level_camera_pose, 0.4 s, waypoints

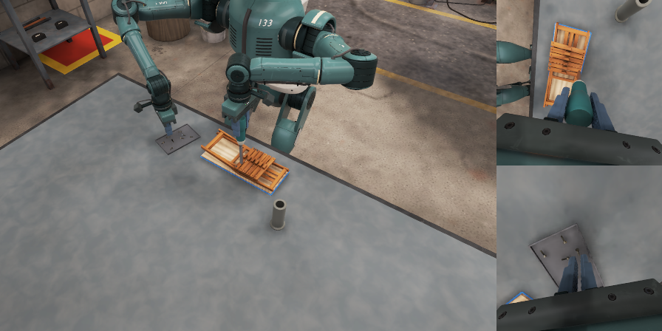R -303 908 946, 0 100 0, -48 0 88, 7. L -22 710 752, 1 100 0, -56 1 -83, 34. Base. Camera 1704, 0 76 65, 100 0 0
R424727486500600500452500588007 L495678438501600500444501417034 B500500500

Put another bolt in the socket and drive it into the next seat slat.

R424728486500600500452500588009 L494678438500600500445501417000
